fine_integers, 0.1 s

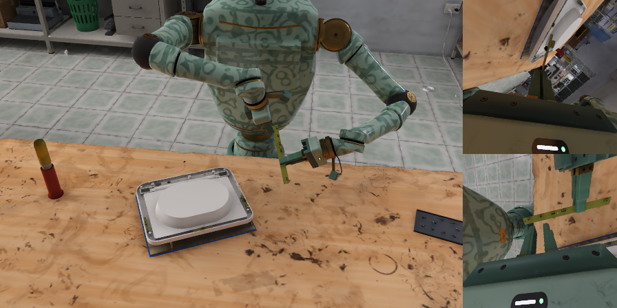R 360 58 209, -36 31 -88, 93 21 -30, 15. L 426 107 130, 6 -91 -40, 45 -33 83, 3. Base. Camera 1470 75 937, -79 -10 -60, -12 99 0
36010,5812,20941,-17159,-20214,-14,1474,42562,10750,12993,19273,5030,-2433,259,0,0,0

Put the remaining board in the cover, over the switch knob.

35124,7096,19776,-17712,-19251,268,1475,42080,9813,13378,18940,3923,-2507,243,0,7,1
